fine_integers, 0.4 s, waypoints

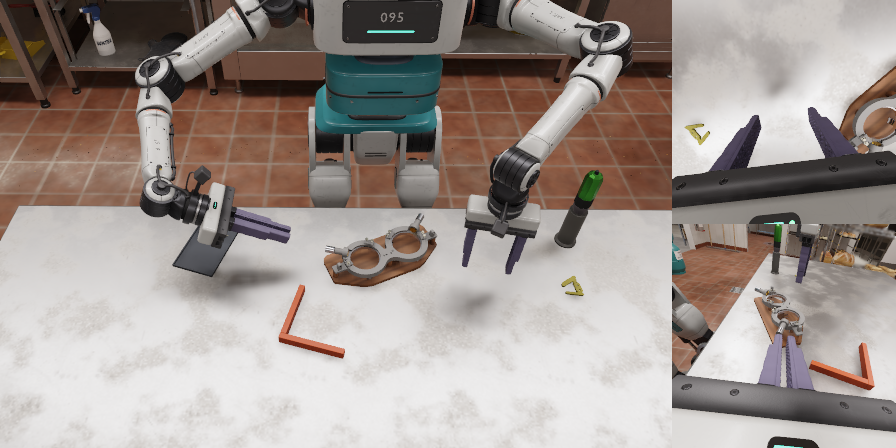R 476 -229 102, 2 91 -41, 100 -3 0, 8. L 535 189 73, 0 1 -100, -24 -97 -1, 76. Base. Camera 1245 -138 984, -67 2 -74, 2 100 0
47610,-22900,10188,-15325,-14936,-9955,759,53537,18906,7255,-31075,3751,54,7577,0,0,0

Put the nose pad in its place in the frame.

47620,-22905,10173,-15329,-14932,-9943,879,54193,28805,6175,-28537,12843,-9,7577,-5,0,-2
